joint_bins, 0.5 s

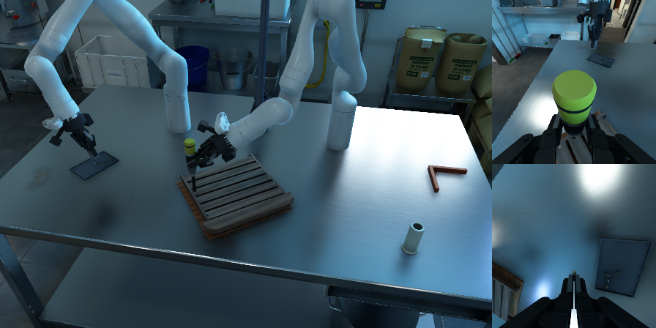R joints -44 35 -12 99 -10 56 13, 436 -506 120, 0 30 -95, -45 -85 -27, 2. L joints 22 39 -8 107 -93 38 -43, 483 -123 173, 10 -81 -58, -99 -12 0, 31. Camera 1415 219 914, -78 -15 -61, -19 98 0

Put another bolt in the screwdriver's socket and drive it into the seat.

110 145 100 115 120 147 186 0 128 130 127 131 121 128 137 1
